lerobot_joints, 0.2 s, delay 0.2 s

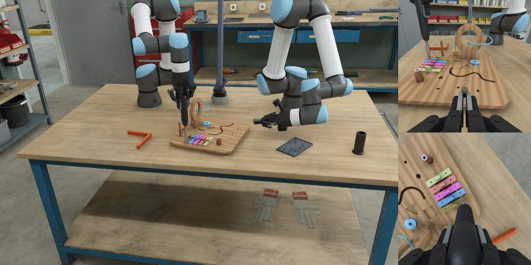R joints 23 14 94 108 90 155, 541 -74 214, 1 0 -100, 74 -68 1, 30. L joints -27 20 125 77 39 19, 444 252 96, -17 -96 -24, -99 17 2, 3. Camera 1915 318 796, -87 -21 -46, -21 98 -5
{"right_j1.pos": 22.7, "right_j2.pos": 14.2, "right_j3.pos": 93.9, "right_j4.pos": 108.4, "right_j5.pos": 90.1, "right_j6.pos": 155.3, "right_grip.pos": 36, "left_j1.pos": -26.8, "left_j2.pos": 19.7, "left_j3.pos": 125.0, "left_j4.pos": 77.2, "left_j5.pos": 38.9, "left_j6.pos": 18.8, "left_grip.pos": 3}

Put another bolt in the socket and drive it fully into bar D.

{"right_j1.pos": 22.6, "right_j2.pos": 14.1, "right_j3.pos": 93.9, "right_j4.pos": 108.3, "right_j5.pos": 89.9, "right_j6.pos": 155.2, "right_grip.pos": 24, "left_j1.pos": -25.7, "left_j2.pos": 20.1, "left_j3.pos": 124.8, "left_j4.pos": 75.8, "left_j5.pos": 37.5, "left_j6.pos": 17.0, "left_grip.pos": 0}
